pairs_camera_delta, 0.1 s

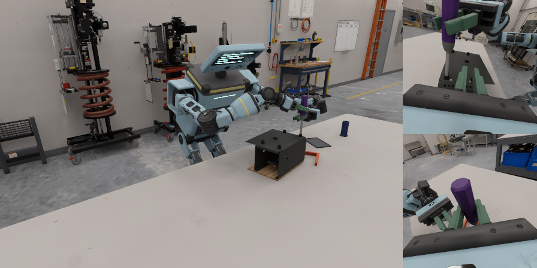R 512 -125 1221, 94 32 9, -3 35 -94, 27. L 510 -82 1317, -81 35 -48, -57 -27 77, 14. Base. Camera 624, -4 -94 -35

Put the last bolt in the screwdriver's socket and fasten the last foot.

R: position x=+0 y=+6 z=+1 rotation rx=+0.2 ry=-0.1 rz=+0.7 grip=-27 | L: position x=+0 y=+1 z=+0 | base forward=+0 left=+0 turn_left=+0.0
